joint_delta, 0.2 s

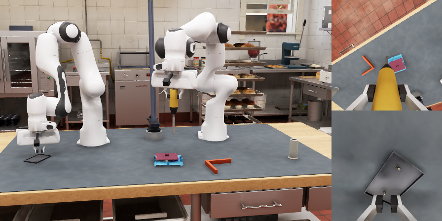R joints -73 13 18 161 -33 8 -28, 298 -615 45, -1 0 -100, 8 -100 0, 13. L joints 28 13 6 99 -2 66 4, 591 15 356, 4 -2 -100, -50 -87 0, 37. Camera 2123 -259 612, -97 15 -20, 15 99 0

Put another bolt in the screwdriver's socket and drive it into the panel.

R503502488504485493495501 L500500500499500501500490
